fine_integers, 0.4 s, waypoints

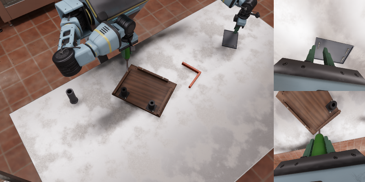R 336 -109 979, 0 0 -100, -1 -100 0, 33. L 480 672 800, 0 0 -100, 61 -79 0, 26. Base. Camera 986 -524 1961, -39 29 -88, 59 81 1
33646,-10916,97884,31389,-159,40,3299,48011,67162,80009,29733,10111,25,2600,0,0,0

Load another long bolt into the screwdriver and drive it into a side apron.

33616,-10971,97139,31445,62,130,0,48006,67159,80012,29732,10110,28,2600,23,-30,0
